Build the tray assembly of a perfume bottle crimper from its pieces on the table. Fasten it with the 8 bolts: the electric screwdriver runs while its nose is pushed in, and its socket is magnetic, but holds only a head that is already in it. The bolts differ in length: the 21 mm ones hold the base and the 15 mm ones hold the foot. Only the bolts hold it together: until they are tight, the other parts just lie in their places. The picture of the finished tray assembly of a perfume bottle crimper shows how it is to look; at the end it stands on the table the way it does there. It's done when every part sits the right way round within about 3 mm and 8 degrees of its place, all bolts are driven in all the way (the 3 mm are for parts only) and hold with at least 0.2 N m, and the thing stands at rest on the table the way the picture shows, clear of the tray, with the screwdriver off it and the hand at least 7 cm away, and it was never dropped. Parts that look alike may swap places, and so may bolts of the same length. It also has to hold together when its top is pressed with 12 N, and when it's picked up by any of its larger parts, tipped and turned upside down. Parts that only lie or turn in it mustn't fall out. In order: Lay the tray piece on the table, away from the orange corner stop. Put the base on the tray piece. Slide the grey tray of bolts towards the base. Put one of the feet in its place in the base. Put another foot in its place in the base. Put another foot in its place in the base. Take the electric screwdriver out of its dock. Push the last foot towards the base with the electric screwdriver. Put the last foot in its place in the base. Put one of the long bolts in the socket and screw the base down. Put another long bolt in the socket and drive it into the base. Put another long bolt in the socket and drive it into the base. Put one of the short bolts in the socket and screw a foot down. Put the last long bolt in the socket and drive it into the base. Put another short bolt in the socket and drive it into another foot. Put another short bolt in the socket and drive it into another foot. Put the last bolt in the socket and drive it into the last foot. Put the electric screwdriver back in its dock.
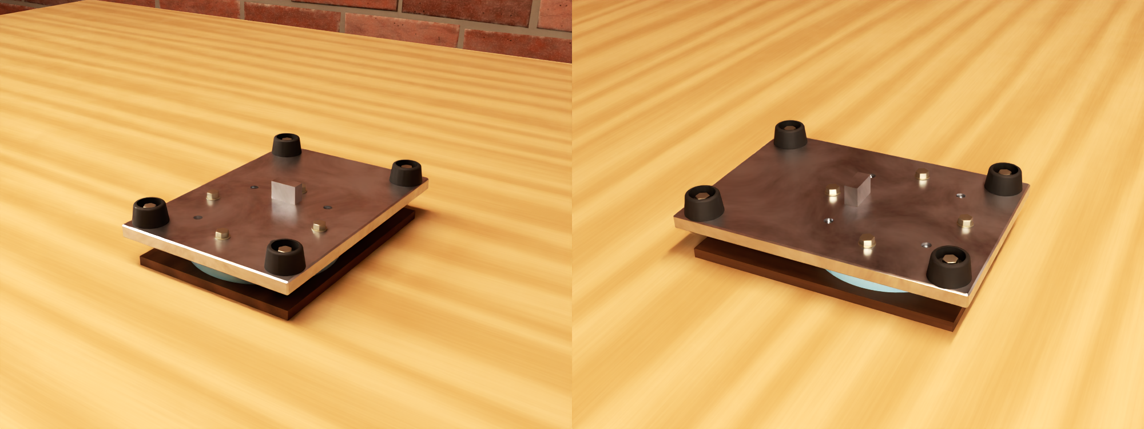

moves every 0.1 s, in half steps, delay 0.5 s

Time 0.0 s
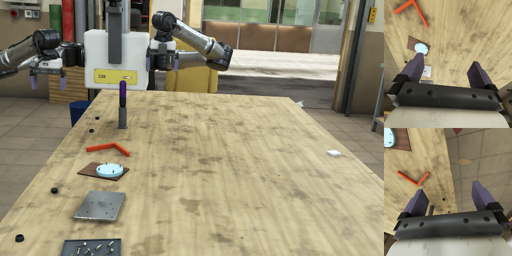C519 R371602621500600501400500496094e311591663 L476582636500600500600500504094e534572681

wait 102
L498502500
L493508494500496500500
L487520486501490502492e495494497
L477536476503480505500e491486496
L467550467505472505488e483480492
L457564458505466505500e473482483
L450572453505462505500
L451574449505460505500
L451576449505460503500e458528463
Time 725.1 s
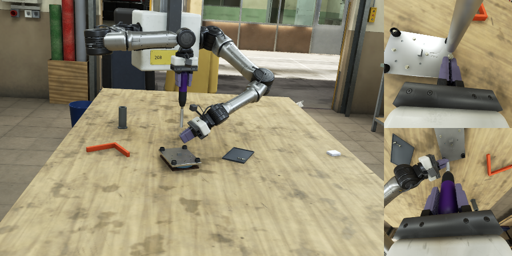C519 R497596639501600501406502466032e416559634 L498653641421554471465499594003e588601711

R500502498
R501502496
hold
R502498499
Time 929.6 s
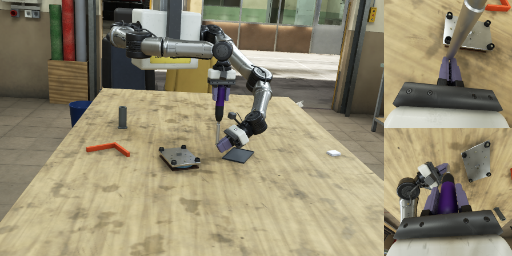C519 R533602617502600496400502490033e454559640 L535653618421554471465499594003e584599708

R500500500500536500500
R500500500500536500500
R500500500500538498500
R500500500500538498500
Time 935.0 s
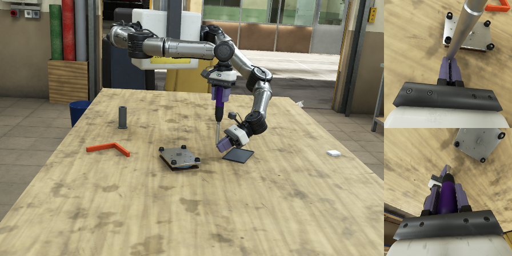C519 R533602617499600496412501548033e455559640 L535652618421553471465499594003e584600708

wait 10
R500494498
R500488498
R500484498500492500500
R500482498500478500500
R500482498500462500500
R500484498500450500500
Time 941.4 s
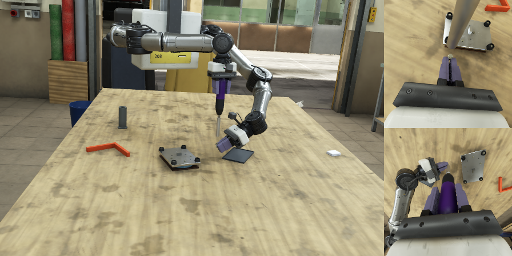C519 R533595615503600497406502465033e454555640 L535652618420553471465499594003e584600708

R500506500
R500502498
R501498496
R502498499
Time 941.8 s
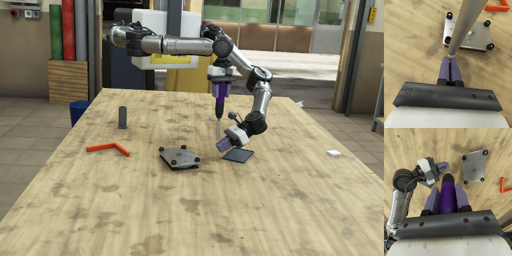C519 R533600617503600497406502465033e453558640 L535652618420553471465499594003e584600708

R502498500
R501498504
hold
R498498501
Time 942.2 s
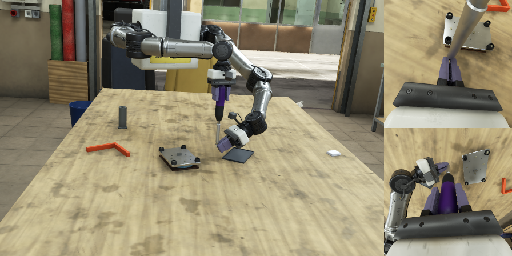C519 R533602617503600497406502465033e454559640 L535652618420553471465499594003e584600708

hold
R498498500
R499500498
hold
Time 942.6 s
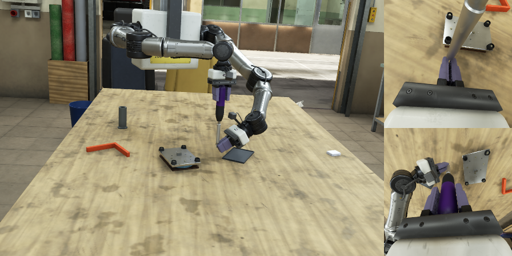C519 R533602617503600497406502465033e454559640 L535652618420553471465499594003e584600708

R499498496
R501498496
R502498499498508500500
R501498502498522500500
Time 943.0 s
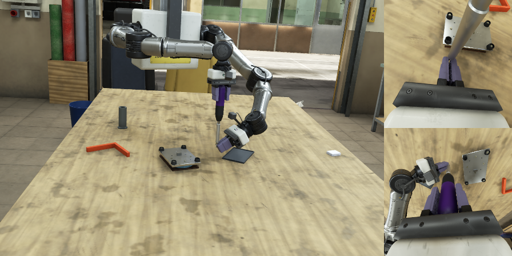C519 R533602617503600497406502465033e453559640 L535652618420553471465499594003e584600708

R500496502500534500500
R500498500502538500500
R500498500500538500500
R500498500500538500500
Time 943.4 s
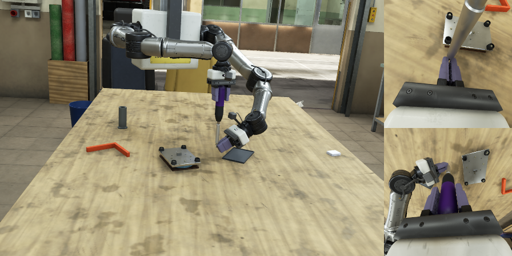C519 R533602616503600497406502466033e453559640 L535652618420553471465499594003e584600708

R500498500500536500500
R500498498500536500500
R500498498500538500500
R500498500500538500500
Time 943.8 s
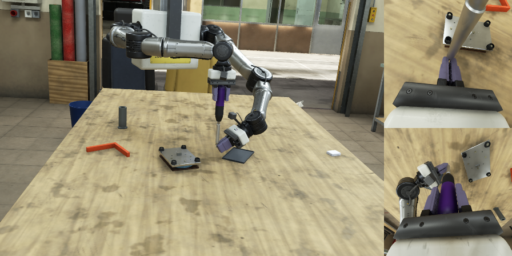C519 R533602617502600496401502490033e454559640 L535652618420553471465499594003e584600708

R500498502500538500500
R500498500500538500500
R500498500500536500500
R500498500500536500500
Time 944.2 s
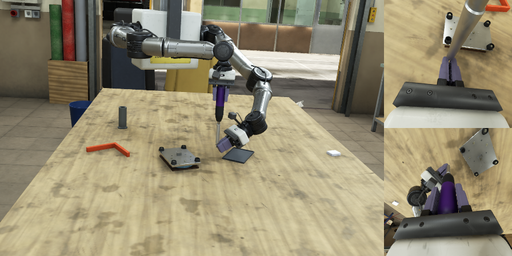C519 R533602617501600496401502517033e454559640 L535652618420553471465499594003e584600708

R500498500500538500500
R500498500500538500500
R500498500500538500500
R500498498500538500500
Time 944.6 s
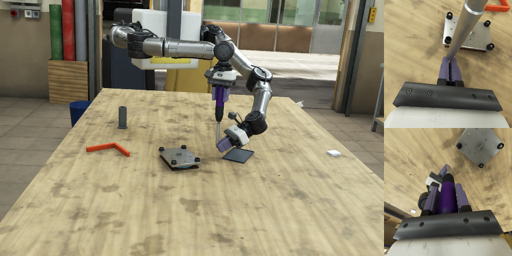C519 R533602617500600496410502544033e455559640 L535652618420553471465499594003e584600708

R500498498500538500500
R500498500500536500500
R500498500500536500500
R500498500500538500500
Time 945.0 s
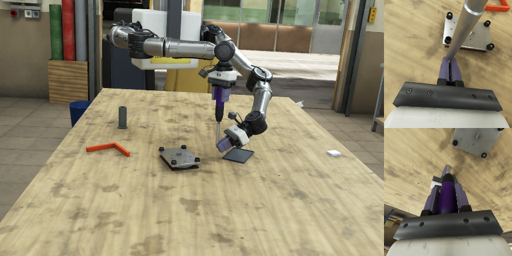C519 R533602618499600496426501567033e455559640 L535652618420553471465499594003e584600708

R500498500500538500500
R500498500500538500500
R500500500500528500500
R500500500500514500500
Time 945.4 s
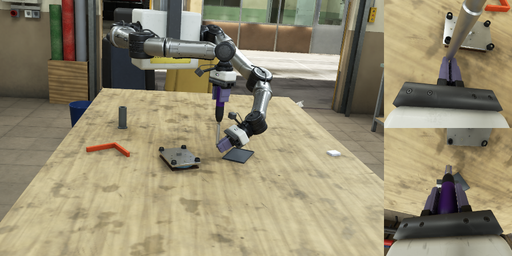C519 R533602618498600497447501585033e456559641 L535652618420553471465499594003e584600708

hold
hold
hold
hold
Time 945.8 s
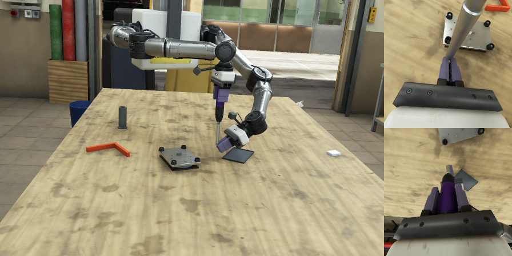C519 R533602618497600498472501596033e456559641 L535652618421553471465499594003e584600708

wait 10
R500498498500496500500
R500498498500482500500
R500498500500468500500
R500498500500462500500
R500498500500462500500
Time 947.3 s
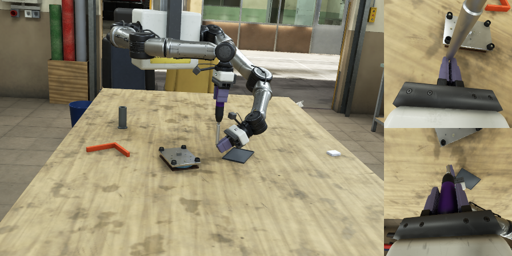C519 R533602618497600498475501597033e456559641 L535653618421553471465499594003e584600708

R500498498500462500500
R500498498500462500500
R500498498500464500500
R500498500498464500500
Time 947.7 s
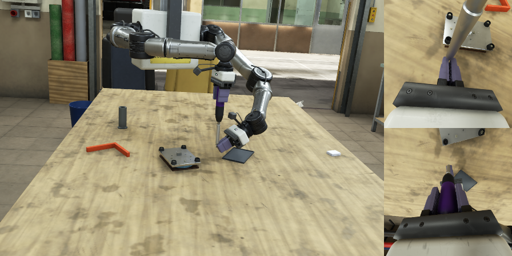C519 R533602618497600498457501590033e456559641 L535652618421553471465499594003e584600708

R500498500498462500500
R500498500500462500500
R500498498500462500500
R502498499500468500500
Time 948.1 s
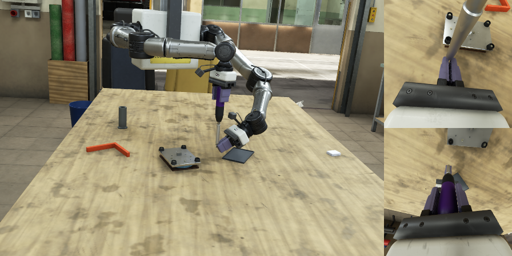C519 R533602617498600497434501575033e456559641 L535652618421553471465499594003e584600708

R500498500500482500500
hold
R500498500
hold
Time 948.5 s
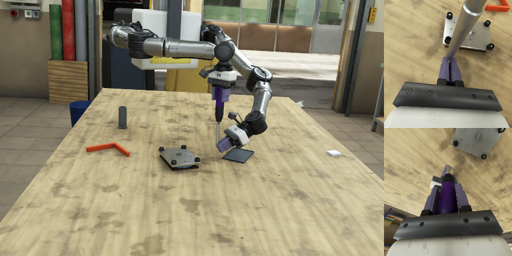C519 R533602617499600496416502554033e455559640 L535652618421553471465499594003e584600708

hold
hold
hold
hold
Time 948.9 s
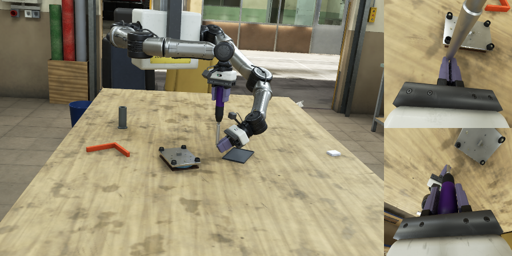C519 R533602617500600496412502547033e455559640 L535652618421553471465499594003e584600708

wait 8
R500494500
R500488500500498500500
R500482498500488500500
R501482496500474500500
R501482496500460500500
R499484496500448500500
R499484496500442500500
R499486496500442500500
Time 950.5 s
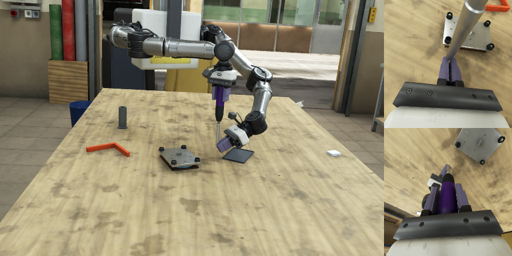C519 R533601617500600496411502545033e455558640 L535652618420553471465499594003e584600708

R501486496500444500500
R501486496500446500500
R500488498500456500500
R500492498500470500500
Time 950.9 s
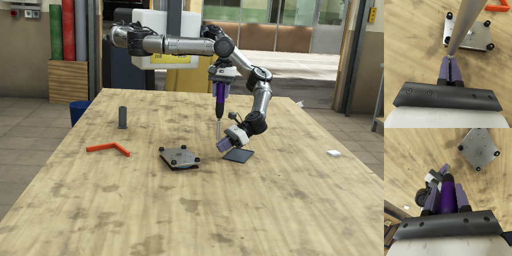C519 R533598616501600496401502515033e454556640 L535652618420553471465499594003e584600708

R500496498500486500500
R500496500500496500500
hold
hold
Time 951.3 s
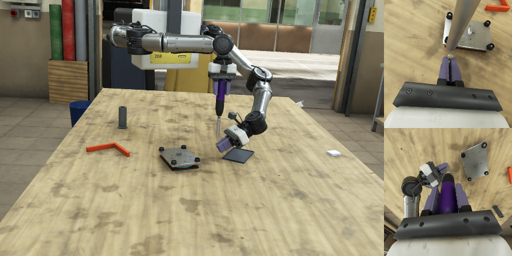C519 R533595616503600496403502475033e454555640 L535652618420553471465499594003e584600708

R500498498500500500500
hold
hold
hold
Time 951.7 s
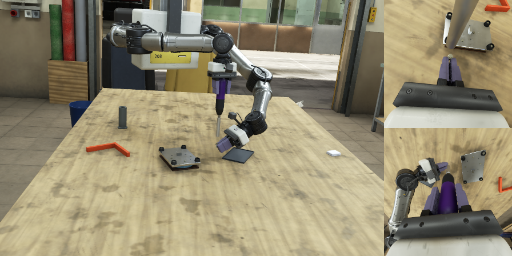C519 R533595615503600496406502465033e454555640 L535652618421553471465499594003e584600708

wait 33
R501504502
R501512504
R500520506
R500524506
R501520504
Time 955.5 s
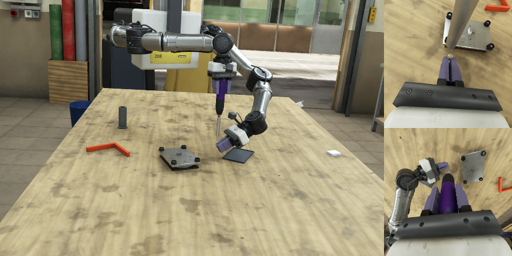C519 R533595615503600497406502465033e454555640 L535652618420553471465499594003e584600708

R501514502
R500508500
R500506500
R500502498
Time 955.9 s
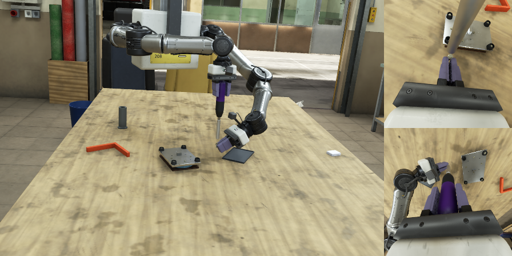C519 R533599617503600496406502465033e453557640 L535652618420553471465499594003e584600708

R501500496
hold
R502498500
R501498502
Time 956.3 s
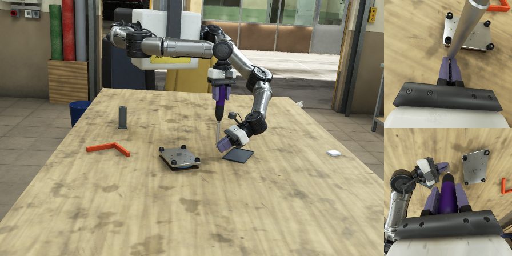C519 R533602617503600496406502465033e453559640 L535652618420553471465499594003e584600708

R501498504
R500498502
R498498501
R496498499
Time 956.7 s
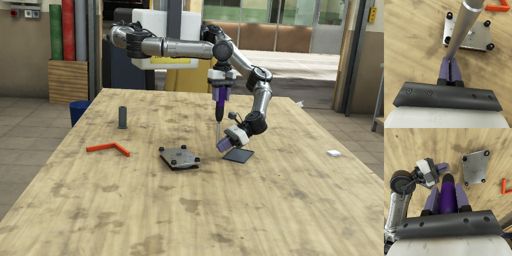C519 R533602617503600496406502465033e454559640 L535652618420553471465499594003e584600708

R497500497
hold
R499498496
R501498496
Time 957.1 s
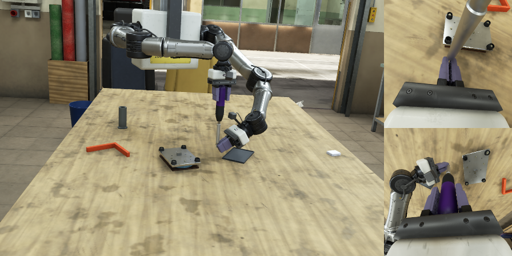C519 R533602617503600496406502465033e453559640 L535652618420553471465499594003e584600708

R502498499500502500500
R502498500500514500500
R501498502500530500500
R500498502500536500500
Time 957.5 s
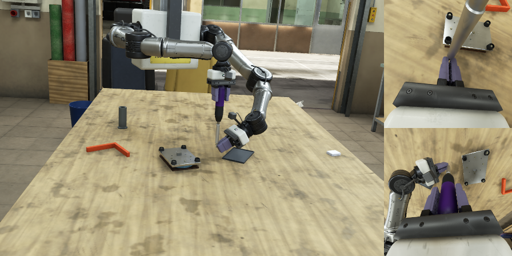C519 R533602617503600497406502465033e453559639 L535652618420553471465499594003e584600708

R500496500500538500500
R500496498500538500500
R500498500500538500500
R500498500500538500500
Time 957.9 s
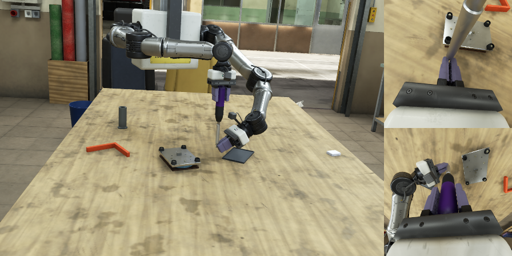C519 R533602617503600496403502476033e453559640 L535652618420553471465499594003e584600708

R500498500500536500500
R500498500500536500500
R500498500500538500500
R500498500500538500500
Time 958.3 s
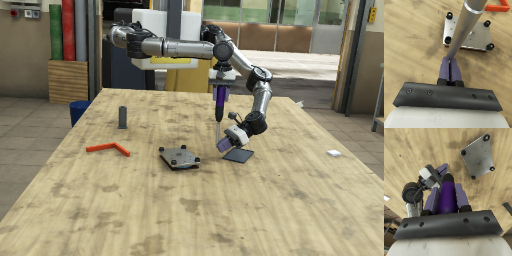C519 R533602617501600496400502504033e454559640 L535652618421553471465499594003e584600708

R500498500500538500500
R500498500500538500500
R500498500500536500500
R500498500500536500500
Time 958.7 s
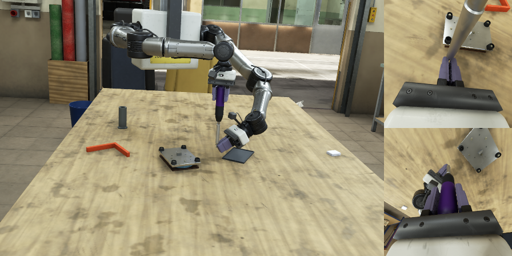C519 R533602617500600496405501531033e455559640 L535652618420553471465499594003e584600708

R500498500500538500500
R500498500500538500500
R500498500500538500500
R500498498500538500500
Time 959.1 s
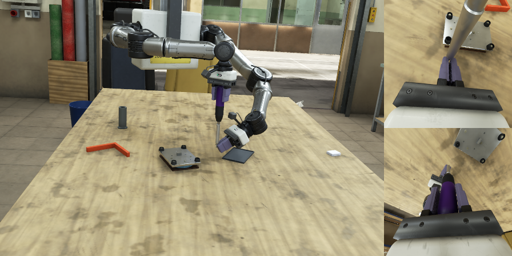C519 R533602617499600496417501556033e455559640 L535652618420553471465499594003e584600708

R500498498500538500500
R500498500500536500500
R500500500500536500500
R500500500500538500500
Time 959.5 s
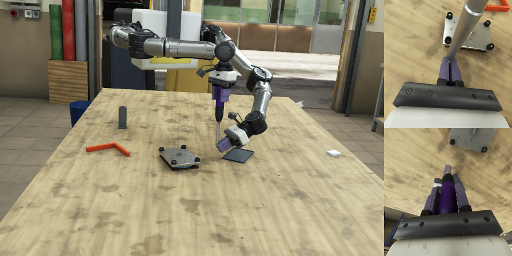C519 R533602618498600497436501577033e456559641 L535652618420553471465499594003e584600708

R500500500498536500500
R500498500498522500500
hold
hold
